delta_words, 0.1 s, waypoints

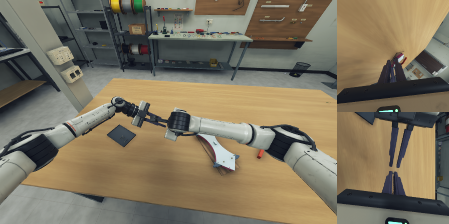R 16 473 382, -7 81 59, 33 -54 78, 6. L -23 483 408, 84 54 0, 35 -55 76, 16. Base. Head 0 44. Camera 569, 0 69 72, 100 0 0

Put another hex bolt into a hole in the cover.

R right 34 down 1 near 18 tipnear 4 ccw 2 tipright 2 close 6 L left 25 up 11 near 1 tipaway 6 cw 4 tipleft 4 open 10 B500500500 E499502
